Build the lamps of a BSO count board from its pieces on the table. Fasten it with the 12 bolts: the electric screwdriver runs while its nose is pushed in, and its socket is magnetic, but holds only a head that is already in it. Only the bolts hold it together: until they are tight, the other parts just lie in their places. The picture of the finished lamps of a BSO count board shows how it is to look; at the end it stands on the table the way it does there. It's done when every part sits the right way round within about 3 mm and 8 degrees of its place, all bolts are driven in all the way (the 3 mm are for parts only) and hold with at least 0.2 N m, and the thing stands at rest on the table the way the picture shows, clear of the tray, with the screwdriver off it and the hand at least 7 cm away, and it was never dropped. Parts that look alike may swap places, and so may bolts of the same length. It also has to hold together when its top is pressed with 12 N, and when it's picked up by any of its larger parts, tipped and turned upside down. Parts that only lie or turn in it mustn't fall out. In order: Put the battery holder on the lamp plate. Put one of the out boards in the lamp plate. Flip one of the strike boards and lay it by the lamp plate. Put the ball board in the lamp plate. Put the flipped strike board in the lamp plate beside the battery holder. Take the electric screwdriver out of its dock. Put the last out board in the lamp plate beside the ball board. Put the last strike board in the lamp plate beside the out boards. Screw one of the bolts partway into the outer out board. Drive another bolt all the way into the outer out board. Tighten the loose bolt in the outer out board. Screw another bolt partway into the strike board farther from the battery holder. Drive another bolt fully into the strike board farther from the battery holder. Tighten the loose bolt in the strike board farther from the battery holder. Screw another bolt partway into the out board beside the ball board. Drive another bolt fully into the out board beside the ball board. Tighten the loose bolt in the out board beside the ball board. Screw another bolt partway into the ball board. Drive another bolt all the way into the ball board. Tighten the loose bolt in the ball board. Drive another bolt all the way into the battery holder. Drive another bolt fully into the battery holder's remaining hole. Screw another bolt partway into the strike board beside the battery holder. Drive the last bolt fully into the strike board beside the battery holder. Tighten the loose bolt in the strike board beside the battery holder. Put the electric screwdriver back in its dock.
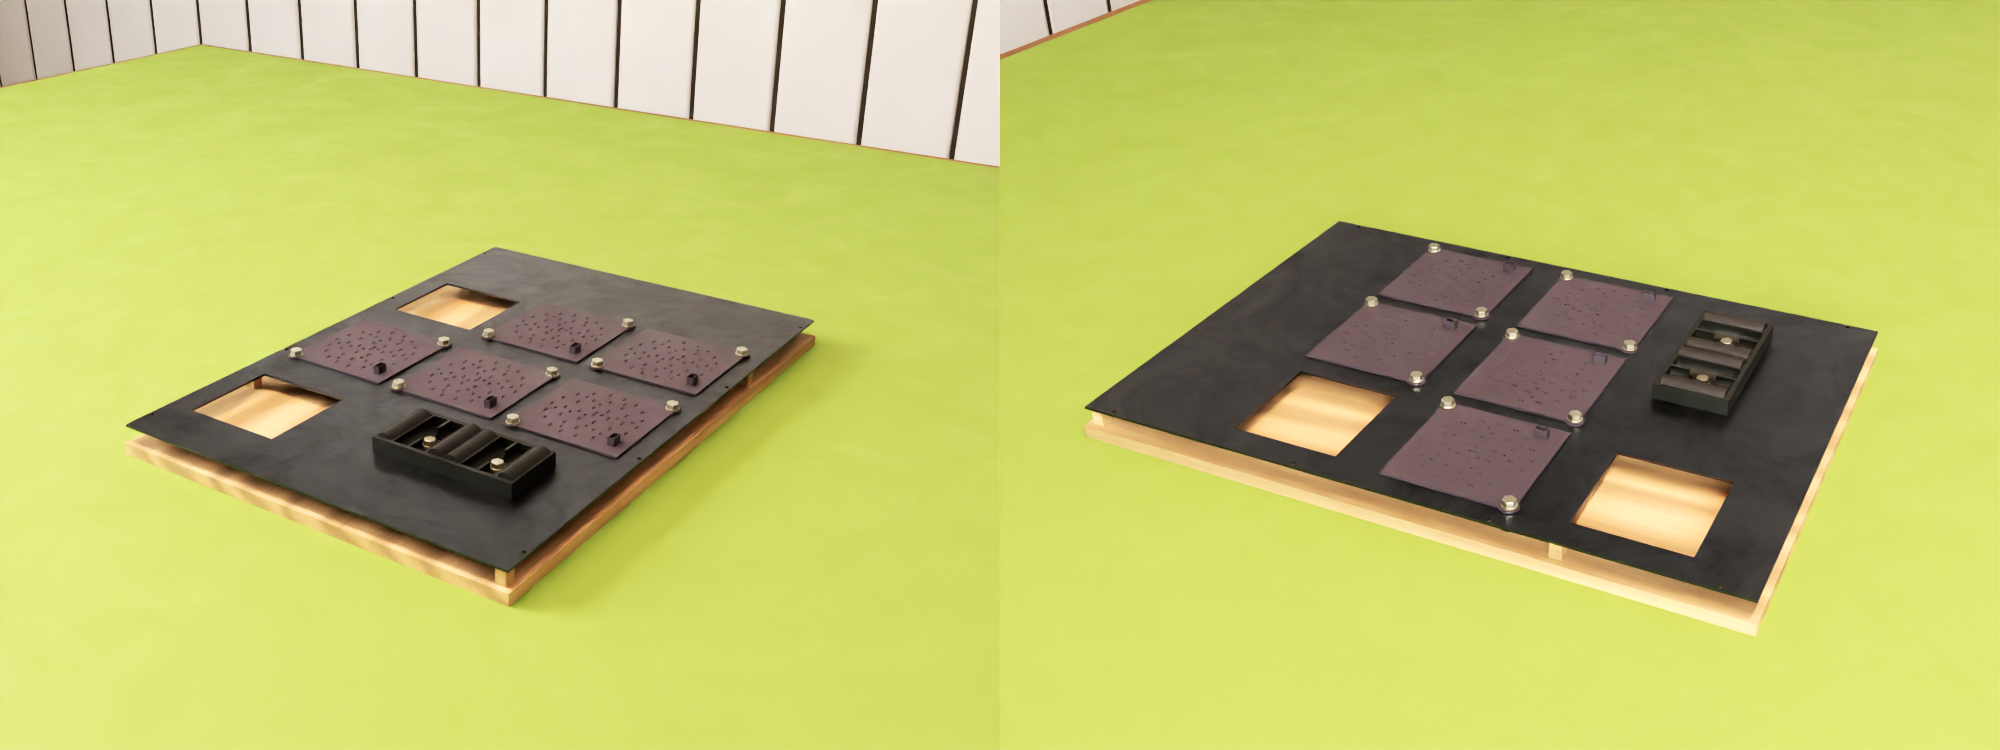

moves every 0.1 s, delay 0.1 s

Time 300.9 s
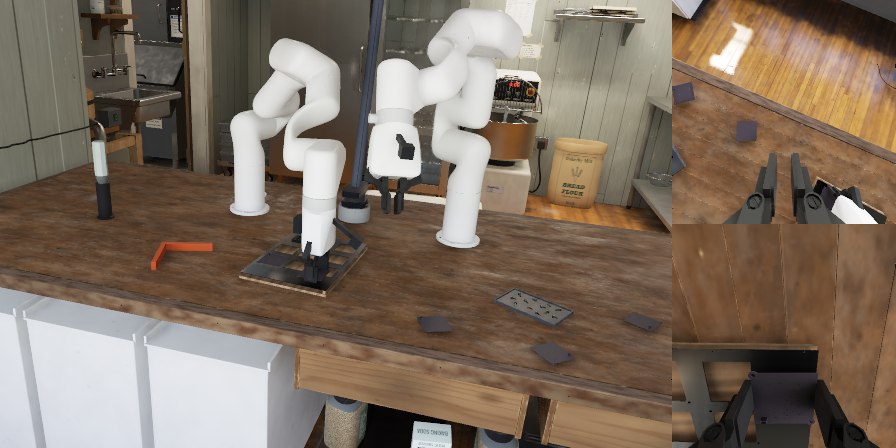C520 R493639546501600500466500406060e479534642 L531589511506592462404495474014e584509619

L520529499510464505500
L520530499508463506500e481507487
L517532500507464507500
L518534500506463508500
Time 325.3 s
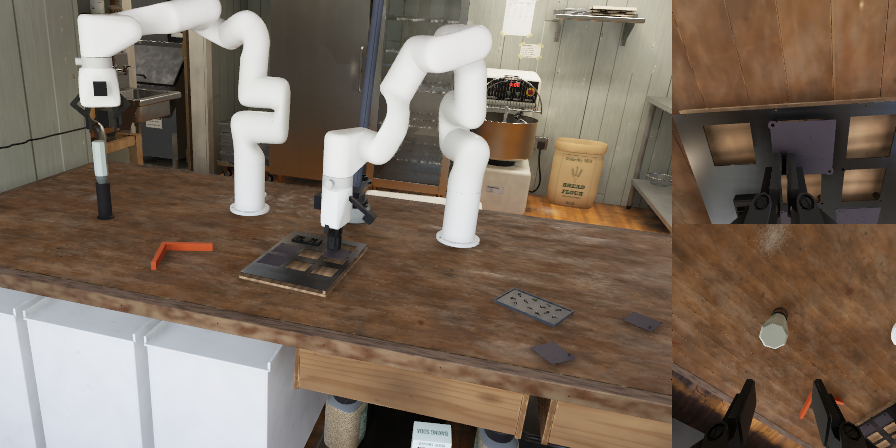C520 R337579639500600500593500538056e425512699 L503638585500600500458500409005e573511624

R484506513501504501500
R492509507
R498508503500501500500
R500505500
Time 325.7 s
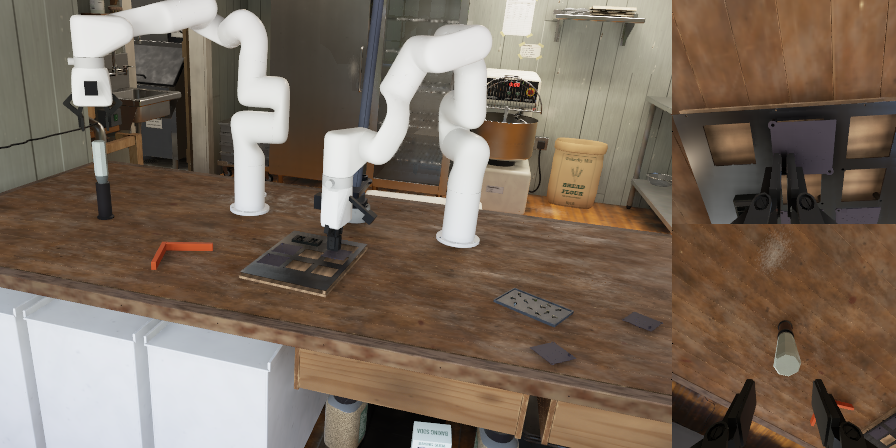C520 R332581643500600500594500534056e424511697 L503638585500600500458500409005e573511624

R500502500
hold
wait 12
R500503501500502500500 L500502500
R500508502500506500500 L500505500
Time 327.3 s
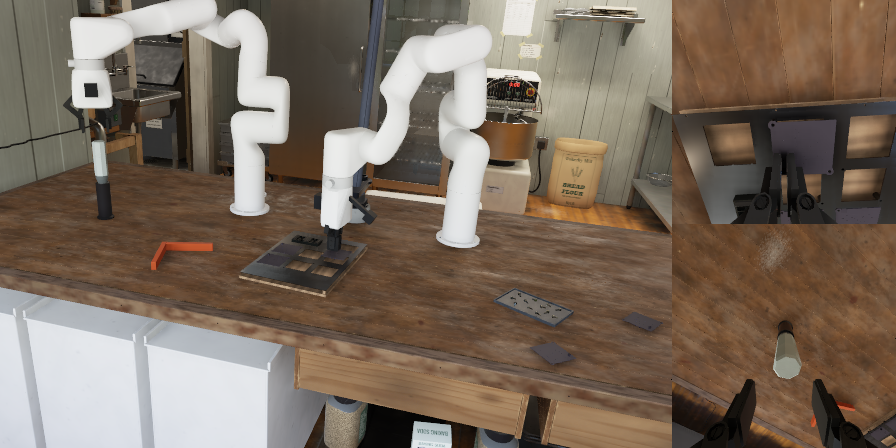C520 R332582643500600500594500534056e424511697 L503638585500600500458500409005e573511624

R501513503500510500500 L500506500
R501515504500514500500 L499506500
R500517504500513500500 L500505500
R500518503500510500500 L500504501
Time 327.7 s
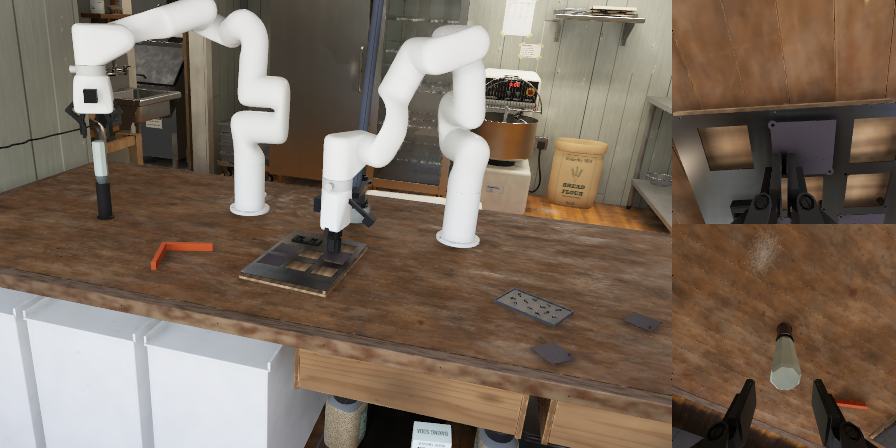C520 R333588644500600500598500517056e425511695 L502641585500600500458500409005e571512624

R500518502500506500500 L500503500
R500518502
R500517501e497500499
R500516500 L500500500
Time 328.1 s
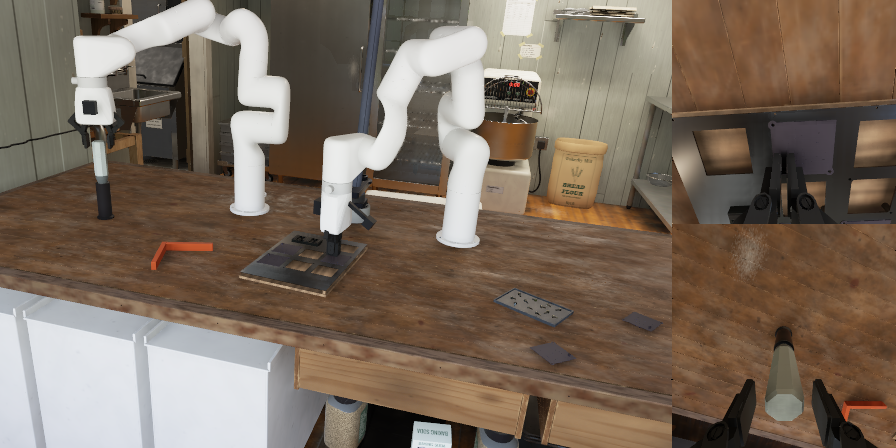C520 R332596645501600500599499510056e424510693 L502642585500600500458500409005e571512624

R500514499
R500510499
R500505499
hold
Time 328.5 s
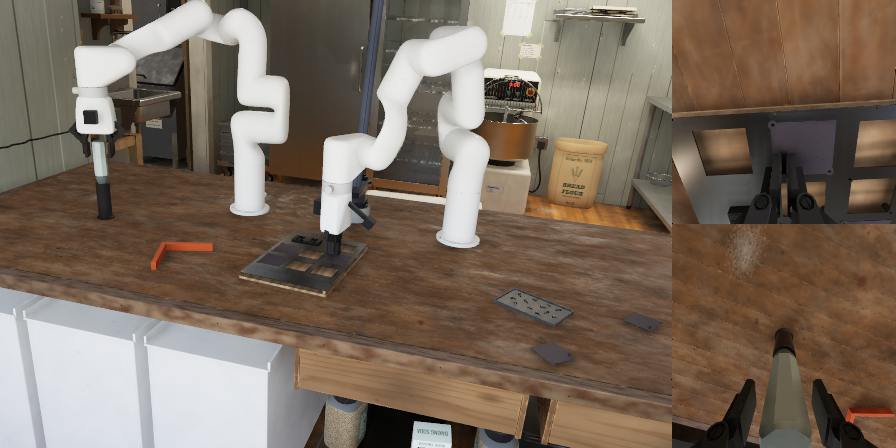C520 R332601645500600500599500510056e424510692 L502642585500600500458500409005e571512624

R500501500
hold
hold
hold
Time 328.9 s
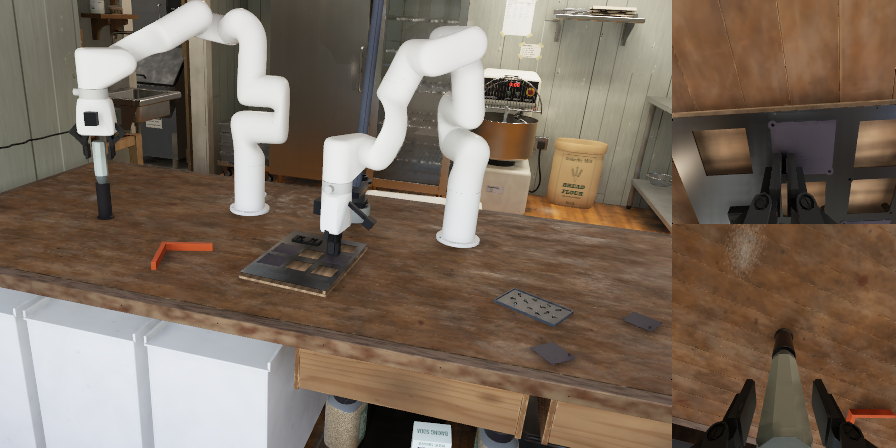C520 R333601645500600500599500510056e424510692 L502642585500600500458500409005e570512624

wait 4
R500499500500500500460 L500500500500500500514
R500500500500500500460 L500500500500500500506
R500500500500500500460
R500500500500500500460
R500500500500500500460
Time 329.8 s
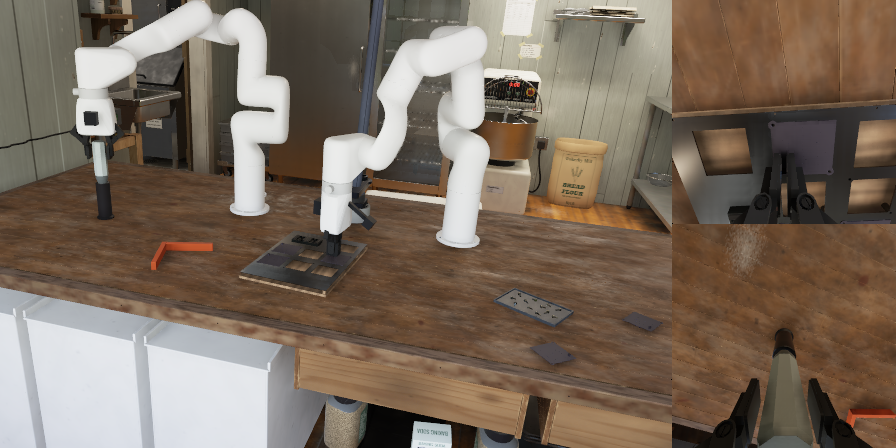C520 R333601645500600500599500510039e424510692 L502642585500600500458500409005e570512624

R500500500500500500465
hold
hold
hold
